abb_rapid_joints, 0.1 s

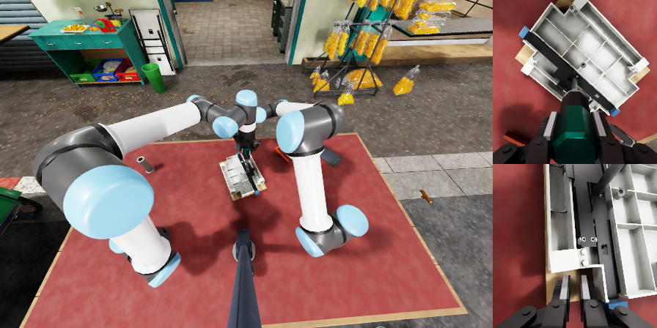R joints 19 41 80 90 74 -5, 549 -44 36, -56 11 -82, -23 93 29, 10. L joints 38 14 93 105 90 8, 426 -40 216, -3 0 -100, 49 87 -2, 33. Camera -89 -5 852, 56 -4 -83, -6 -100 0
T_ROB_R: MoveAbsJ [18.6,40.9,79.7,89.7,73.9,-4.6], vmax, fine, tool0;
T_ROB_R: g_MoveTo 9.6;
T_ROB_L: MoveAbsJ [38.1,14.3,92.8,105.4,89.5,8.4], vmax, fine, tool0;
T_ROB_L: g_MoveTo 33.0;

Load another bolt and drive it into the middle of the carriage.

T_ROB_R: MoveAbsJ [18.6,41.1,80.0,90.2,73.7,-4.7], vmax, fine, tool0;
T_ROB_R: g_MoveTo 9.9;
T_ROB_L: MoveAbsJ [38.1,14.3,93.5,106.2,89.5,8.5], vmax, fine, tool0;
T_ROB_L: g_MoveTo 0.3;
